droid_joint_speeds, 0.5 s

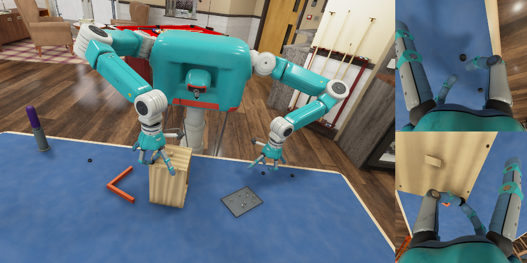R joints 99 35 -100 82 107 -68 91, 503 -105 198, 0 1 -100, 87 -50 0, 5, tips 0 -10 110, 88 0 115, 0 9 110, -89 0 114. L joints 26 80 -59 131 -120 70 -96, 272 358 50, 0 0 -100, -92 -40 1, 24, tips 0 19 111, 96 0 109, 0 -18 111, -96 0 109. Torso joints 475. Base. Camera 1038 39 695, -83 -1 -55, -9 99 11

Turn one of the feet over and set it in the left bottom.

[0.00, -0.01, 0.00, 0.00, 0.00, 0.00, 0.00, 0.99, 0.000, 0.003, 0.000, 0.000, 0.000, 0.000, 0.000, -0.003, 0.001, 0.000, 0.000, 0.000, 0.00, 0.00, 0.00, 0.00, 0.00, 0.00, 0.00, 0.81, 0.000, 0.000, 0.000, 0.000, 0.000, 0.000, 0.000, 0.000, 0.000, 0.000, 0.000, 0.000, 0.000, 0.000, 0.000, 0.000]
